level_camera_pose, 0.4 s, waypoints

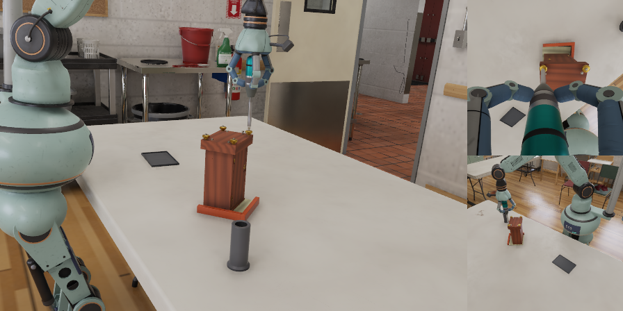R 54 173 1164, 0 100 1, -79 0 -61, 28, tips 0 -24 132, 19 10 131, -19 9 131. Base. Camera 494, 2 29 96, 100 -6 0
R513543541500600501421500439028t500500500i500500500m500500500 B500500500

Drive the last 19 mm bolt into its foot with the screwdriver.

R513546541500600501421500439013t500509496i486491490m513492491
